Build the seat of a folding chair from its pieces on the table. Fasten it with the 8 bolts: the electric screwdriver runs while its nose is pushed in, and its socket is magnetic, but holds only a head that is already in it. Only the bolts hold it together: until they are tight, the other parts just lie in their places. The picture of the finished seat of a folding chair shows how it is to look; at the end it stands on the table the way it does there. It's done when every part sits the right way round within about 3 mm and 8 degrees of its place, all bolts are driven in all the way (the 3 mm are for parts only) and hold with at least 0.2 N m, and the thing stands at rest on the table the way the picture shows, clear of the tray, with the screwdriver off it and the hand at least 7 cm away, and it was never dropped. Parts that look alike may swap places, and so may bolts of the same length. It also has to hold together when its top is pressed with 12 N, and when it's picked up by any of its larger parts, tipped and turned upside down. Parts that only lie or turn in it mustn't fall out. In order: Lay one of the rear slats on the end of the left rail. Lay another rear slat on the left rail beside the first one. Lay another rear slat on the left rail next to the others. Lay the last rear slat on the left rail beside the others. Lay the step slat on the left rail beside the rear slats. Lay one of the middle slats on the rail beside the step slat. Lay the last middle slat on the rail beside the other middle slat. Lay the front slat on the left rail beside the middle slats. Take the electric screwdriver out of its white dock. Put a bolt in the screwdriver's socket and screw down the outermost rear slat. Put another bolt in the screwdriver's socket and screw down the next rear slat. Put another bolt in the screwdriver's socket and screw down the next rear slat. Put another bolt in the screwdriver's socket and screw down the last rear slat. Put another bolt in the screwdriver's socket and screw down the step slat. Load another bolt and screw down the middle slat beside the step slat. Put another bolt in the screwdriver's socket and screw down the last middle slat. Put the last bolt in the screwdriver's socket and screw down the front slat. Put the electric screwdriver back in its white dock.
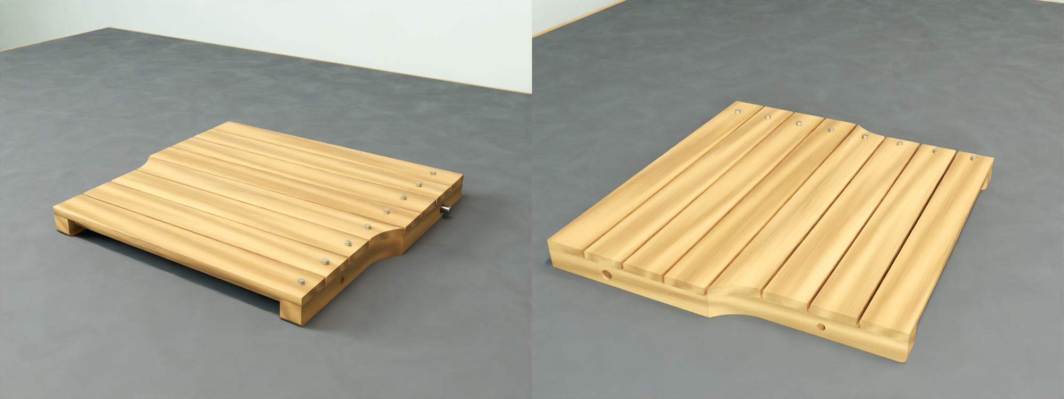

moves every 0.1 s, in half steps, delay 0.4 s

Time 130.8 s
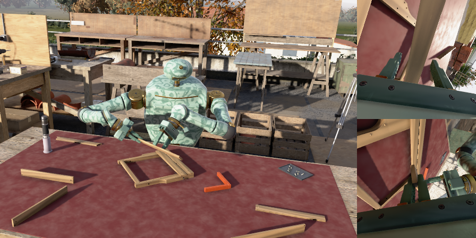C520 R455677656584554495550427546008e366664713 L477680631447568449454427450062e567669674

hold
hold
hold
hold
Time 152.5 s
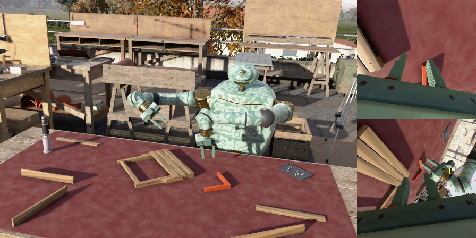C520 R491664678573554458565427519032e471654766 L545695642518598497598482502043e612637636

B500515492
hold
hold
hold
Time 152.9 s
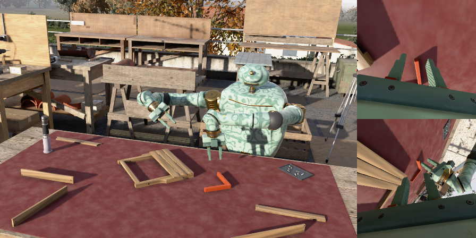C520 R501664679570554454566427515032e484654767 L552696640518598496598482496043e618637630

hold
hold
hold
hold
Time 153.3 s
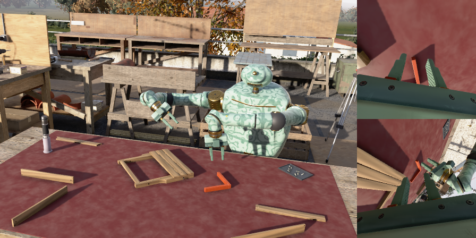C520 R502664679570554453566427514032e485654767 L553696639518598496598482495043e618637629

hold
hold
hold
hold
hold
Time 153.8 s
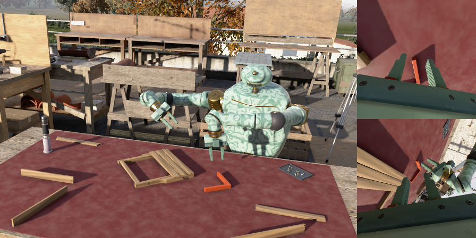C520 R502664679570554453567427514032e485654767 L553695639518598496598482495043e618637629

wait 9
R505498498502502501530 L504498495500502500497
R513496490506506500500 L510500487497506501500
R522494477514514502500 L518500471497510503500
R536492459523524503500 L528498451495516502500
R549490442528534505500 L540498434492522503500
R559488433535540505500 L551500421490528504500
R565484429537546504500 L557498413490530504500
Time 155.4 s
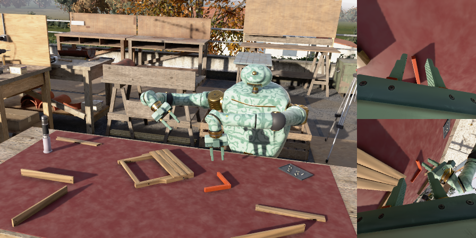C520 R504664677568556453567426509062e485655766 L554696637517598494598482492040e621637627

R564482427535550505500 L556498408490532504500
R561484430531550504500 L556500410488532504500
R560486432528550505500 L554498414487530501500e566528475
R553486437524548505500 L552496413487530501500
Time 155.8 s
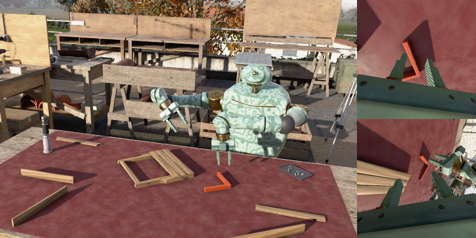C520 R515662663553569451567430474062e483656751 L564696622512598485596484476040e634640619

R545488447518540503500 L550498408487530501500
R531490465512528503500 L550498408486530498500
R516494481507516503500 L551496411486530498500
R506498491502508501500 L552494413485530500500
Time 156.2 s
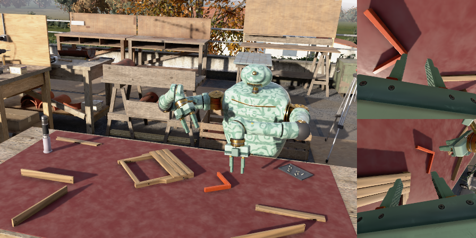C520 R528659645532582453552443436062e485651728 L576696602505597474588483455040e649646613

R503498499 L556496415484528498500
R502498501500500500500 L556498415484528498500
L557498413484530498500
L558498411483530495500
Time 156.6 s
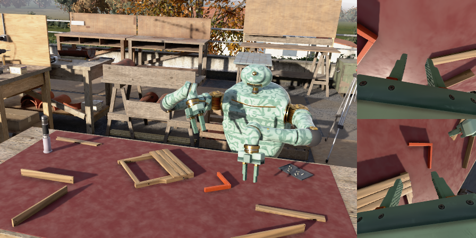C520 R533658638522586455540450423062e488648719 L590695579497593463573477436040e661651612

L555496412483528495500
L553496411483528495500
L554496410481528494500
L552500413481526494500
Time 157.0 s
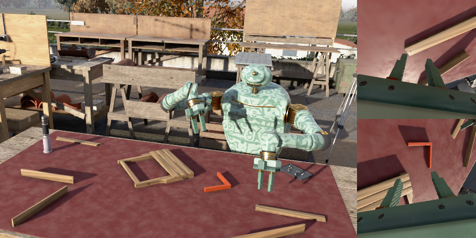C520 R533658637522587455539450423062e488648719 L602695562491589455559468426040e672655612

L547506422483524495500
L536510437484520496500
L527514455488514497500
L515518474494508500500
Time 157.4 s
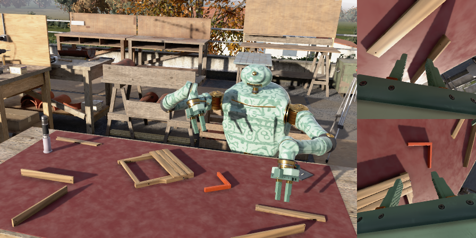C520 R533658637522587455540450423062e488648719 L616695539484582446538455420040e676658613

L506516490
L500512500498500499500
hold
hold
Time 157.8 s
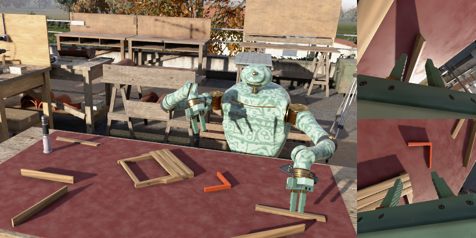C520 R533658637522587455540450423062e488648719 L622698529480579442528448420040e677660613

hold
hold
hold
hold
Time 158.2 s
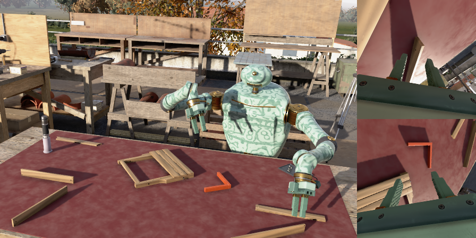C520 R533658637522587455540450423062e488648719 L622701528480578441527447420040e677661613

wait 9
L499504497
L499508493
L498516488
L495520485
L493522484
L495522485
L496518488
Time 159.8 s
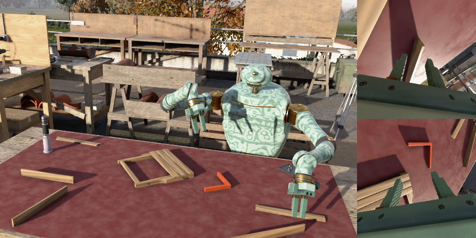C520 R533658637522587455540450423062e488648719 L622702527480578441528447420040e675661613

L497512492
L499506497
hold
hold
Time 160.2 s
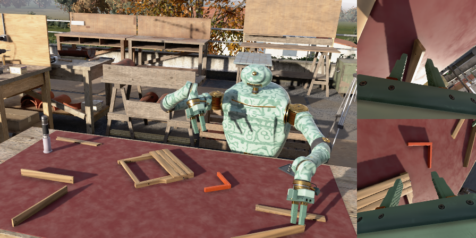C520 R533658637522587455540450423062e488648719 L621708523479578441527447420040e669663613

L500498500500500500460
hold
hold
hold
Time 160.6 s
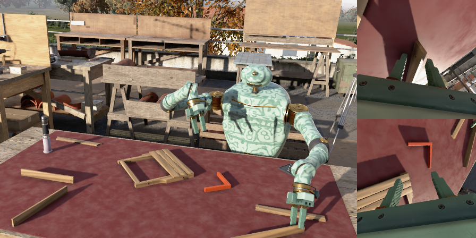C520 R533658637522587455540450423062e488648719 L620709522480578441527447420040e668663613

hold
hold
hold
hold
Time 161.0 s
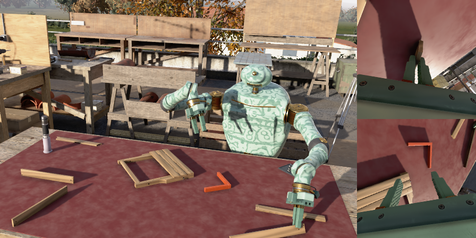C520 R533658637522587455540450423062e488648719 L620709522480578441527447420007e668663613

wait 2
L501496503
L501488503
L499474504499500502500
L497460507
L495452517503500503500
L488454534510500508500e522478500
L478460554516498515500
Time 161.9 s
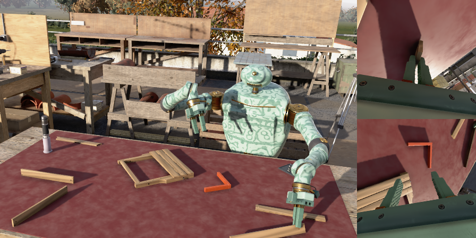C520 R533658637522587455540450423062e488648719 L620708522480578441527447420007e669662613

L466470573522498520500
L458482587525498523500
L454488593527498524500
R501498503 L454490598531498524500
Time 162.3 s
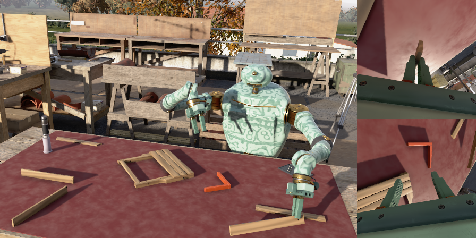C520 R533658637522586455540450423062e488648719 L618698528476580444530452418007e674658613

L455490600531498524500
L457490601532498522500
L456488603534498522500e520498504
L456486603533498520500
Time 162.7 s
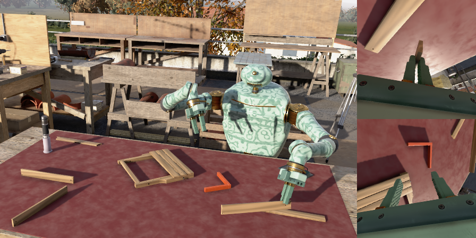C520 R533658637522587455540450423062e488648719 L608694547464583459538473412007e680659613

L456486603533500520500
L457486601536500519500
L455486605536498517500
L455484605534498516500
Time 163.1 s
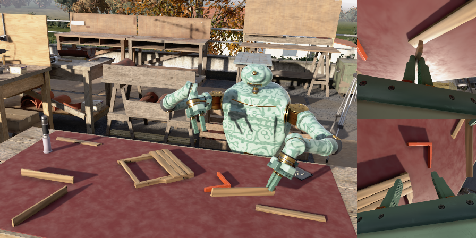C520 R533658638522587455540450423062e488648719 L598692569451584477543501410007e684659614

L456484603534500516500
L457484601537502515500
L455484600538502513500
L458484599536500512500
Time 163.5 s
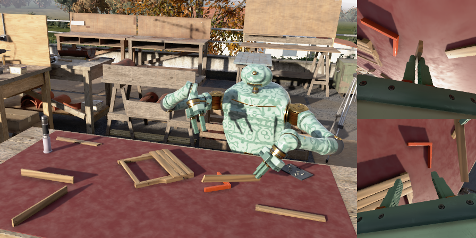C520 R533658638522587455539450423062e488648719 L587688594439579499542531415007e685661615

R502500501 L459482602537502511500
R503506499 L460480600537502511500
R505518493 L458480599537502509500
R509532489 L460480594536504508500
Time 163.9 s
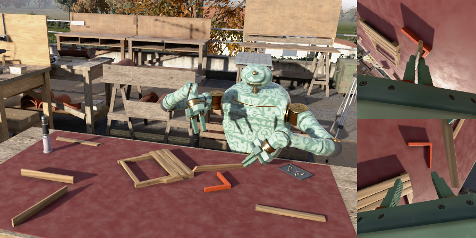C520 R533658638522587455540450423062e488648719 L577684616432571519538557427007e683664615

R513544479 L465484581531504508500
R514550476 L474488565524502505500
R516550476 L484492545516502504500
R517546479 L491494527509502504500
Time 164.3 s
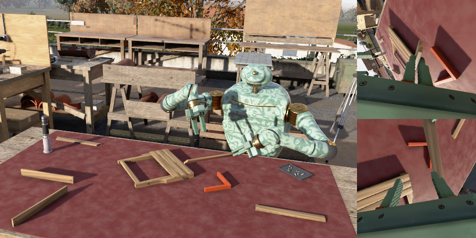C520 R534661636522587455540450423062e488650718 L569680635429560536533575442007e676669615

R514536482 L496498511
R510526487
R505516493
R503508499
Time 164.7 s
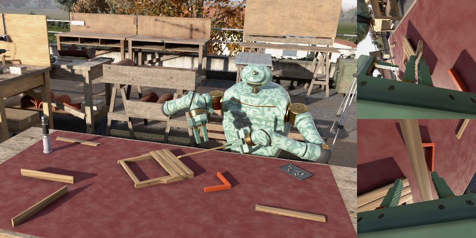C520 R538673631522587455540450423062e490656715 L564678648428550547529584455007e672672616

R502502501
hold
hold
L501498503
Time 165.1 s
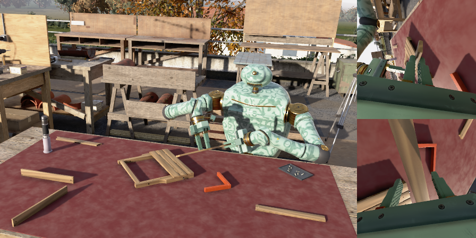C520 R539678628522587455540450423062e491658714 L564678648427550547529585455007e672673616

hold
hold
hold
hold
hold
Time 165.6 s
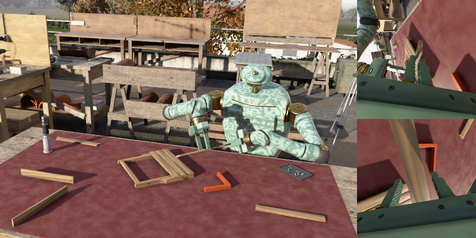C520 R539678628522587455540450423062e491659714 L564678648427550547529585455007e672673616

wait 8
R502498501500498500500
hold
R502498501497498501500
R502498501497500501460
R500498500500500500460
R500498500500500500460
R501498503500500500490
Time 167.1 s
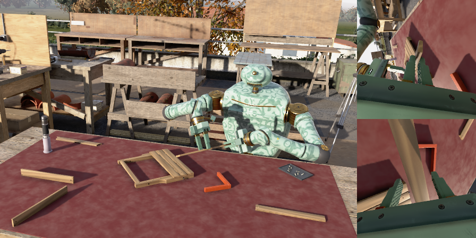C520 R539678628522586455540450424062e491659714 L564678648427550547529584455007e672673616

R501498503500500500490
R501498503500500500490
hold
L500498500500498500500
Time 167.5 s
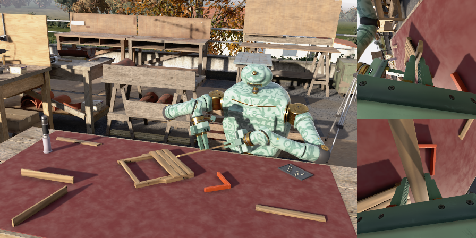C520 R539678628522586455540449424034e491659714 L564678648427550547529585455007e672673616

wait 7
L500500500500500500525
hold
hold
R500498500 L502498501
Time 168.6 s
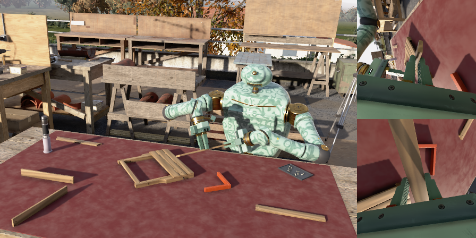C520 R539678628522586455540449424034e491658714 L564678648427550547529585455007e672673616

L504496500
L508494497
L515490491
R499498502 L526484483
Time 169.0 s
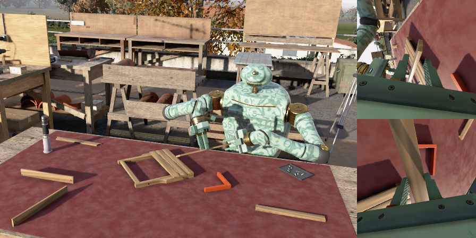C520 R539678628522586455540450424034e491659714 L564678648428550547529585455032e672673616

R495500502503504499500 L541478473
R483504504509514495500 L555474466
R467508508516524492500 L564474459500500500500
R448514511523536490500 L572476456
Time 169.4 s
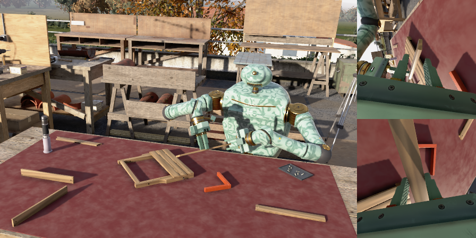C520 R539678628522586455540449424034e491658714 L567676645427550547529585455032e675671616

R434518514529546488500 L573478454
R428522514531552487500 L566482460
R423524514531556487500 L552486467
R423524514532558489500 L535490477
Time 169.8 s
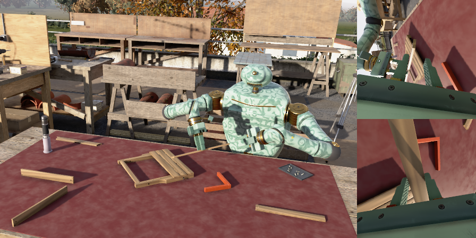C520 R531680629520590461523457413034e490658715 L581670636427550547529585455032e688668617

R422524516533558494500 L520494489
R424522517532558496500 L510498497
R423518519529560497500
R422518518530560499500
